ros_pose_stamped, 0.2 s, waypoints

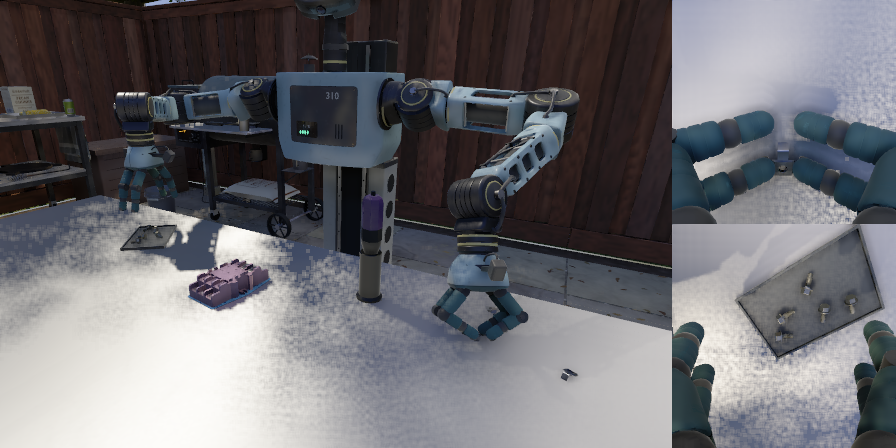R 401 -330 91, 0 0 -100, 99 17 0, 112, tips 19 -66 131, 19 66 131, -19 66 131, -19 -66 131. L 457 483 3, 37 19 -91, 47 -88 0, 11, tips 19 13 109, 19 -14 109, -19 -14 109, -19 14 109. Base. Camera 1003 543 375, -82 -46 -34, -49 87 1
right_pose: {position: {x: 0.4011, y: -0.3299, z: 0.0910}, orientation: {x: 0.644, y: 0.765, z: 0.001, w: 0.001}}
right_gripper: {position: 0.1117}
right_thumb: {thumb_x: 0.0186, thumb_y: -0.0659, thumb_z: 0.1311}
right_index: {index_x: 0.0186, index_y: 0.0658, index_z: 0.1312}
right_middle: {middle_x: -0.0186, middle_y: 0.0658, middle_z: 0.1312}
right_ring: {ring_x: -0.0186, ring_y: -0.0658, ring_z: 0.1312}
left_pose: {position: {x: 0.4570, y: 0.4833, z: 0.0026}, orientation: {x: -0.948, y: -0.236, z: -0.206, w: 0.051}}
left_gripper: {position: 0.0111}
left_thumb: {thumb_x: 0.0186, thumb_y: 0.0135, thumb_z: 0.1088}
left_index: {index_x: 0.0186, index_y: -0.0138, index_z: 0.1089}
left_middle: {middle_x: -0.0186, middle_y: -0.0138, middle_z: 0.1087}
left_ring: {ring_x: -0.0186, ring_y: 0.0140, ring_z: 0.1086}
base: {forward: 0.0000, left: 0.0000, turn_left: 0.000}

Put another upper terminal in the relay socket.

right_pose: {position: {x: 0.4010, y: -0.3298, z: 0.0911}, orientation: {x: 0.644, y: 0.765, z: 0.001, w: 0.002}}
right_thumb: {thumb_x: 0.0186, thumb_y: -0.0658, thumb_z: 0.1312}
right_index: {index_x: 0.0186, index_y: 0.0657, index_z: 0.1312}
right_middle: {middle_x: -0.0186, middle_y: 0.0657, middle_z: 0.1312}
right_ring: {ring_x: -0.0186, ring_y: -0.0657, ring_z: 0.1312}
left_pose: {position: {x: 0.4571, y: 0.4834, z: 0.0023}, orientation: {x: -0.948, y: -0.236, z: -0.206, w: 0.051}}
left_gripper: {position: 0.0022}
left_thumb: {thumb_x: 0.0186, thumb_y: 0.0085, thumb_z: 0.1088}
left_index: {index_x: 0.0186, index_y: -0.0088, index_z: 0.1089}
left_middle: {middle_x: -0.0186, middle_y: -0.0088, middle_z: 0.1086}
left_ring: {ring_x: -0.0186, ring_y: 0.0091, ring_z: 0.1086}
base: {forward: 0.0000, left: 0.0001, turn_left: 0.000}
